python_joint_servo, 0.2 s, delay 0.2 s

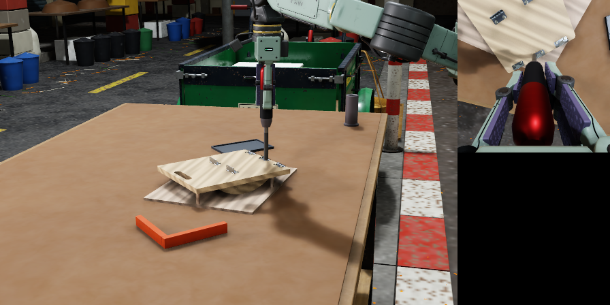R joints -65 105 77 101 73 99 -57, 701 103 190, 2 1 -100, 31 -95 0, 29. Torso joints 608. Base. Camera 386 1511 483, 27 -92 -28, -96 -27 -2
arm.servo_j([-1.139, 1.827, 1.340, 1.770, 1.281, 1.728, -0.996])
arm.gripper.move(0.029)
torso.move(0.608)
base.move(0.000, 0.000, 0.000)

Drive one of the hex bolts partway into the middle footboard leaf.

arm.servo_j([-1.139, 1.828, 1.339, 1.769, 1.279, 1.729, -0.996])
arm.gripper.move(0.015)
